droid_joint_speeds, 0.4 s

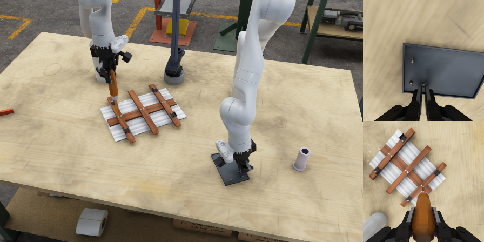R joints 61 6 33 113 -4 62 58, 335 -163 248, 0 0 -100, 99 -12 0, 30. L joints -7 44 -12 102 25 45 32, 490 368 35, -11 16 -98, -80 -60 0, 6. Camera 1254 307 1014, -69 -15 -71, -21 98 0

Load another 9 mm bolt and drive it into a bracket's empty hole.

[0.00, 0.00, 0.00, 0.00, 0.00, 0.00, 0.00, 1.00, 0.00, 0.02, 0.00, 0.00, 0.00, -0.03, -0.01, 0.91]
